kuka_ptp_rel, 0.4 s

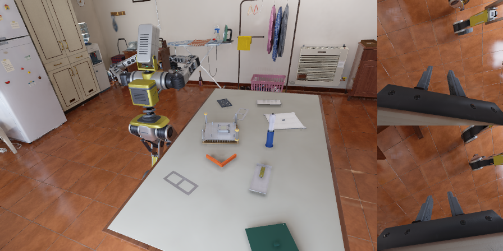R joints 101 7 -99 74 -76 85 -12, 483 19 184, -1 4 -100, -97 22 1, 36. L joints 90 58 -67 118 -79 110 -57, 367 235 251, -1 0 -100, -87 49 1, 37. Torso joints 359. Base. Camera -1274 -880 873, 78 36 -52, 37 -93 -9

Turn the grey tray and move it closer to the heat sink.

R: PTP_REL {A1 0.78, A2 1.63, A3 -1.43, A4 1.15, A5 1.10, A6 -0.94, A7 0.20}
L: PTP_REL {A1 0.02, A2 -2.14, A3 -0.42, A4 -1.64, A5 -0.45, A6 0.15, A7 -0.54}
SET_base({forward 10.1, left -0.2, turn_left -0.60})
